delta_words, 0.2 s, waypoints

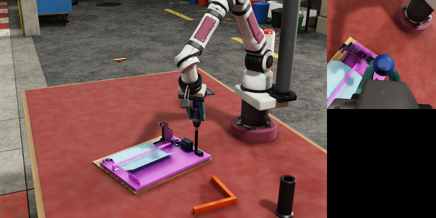R 100 540 1230, 16 89 43, 93 1 -36, 29. Camera 1456, -1 38 92, 100 2 0

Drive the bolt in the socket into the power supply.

R away 2 tipright 1 close 29
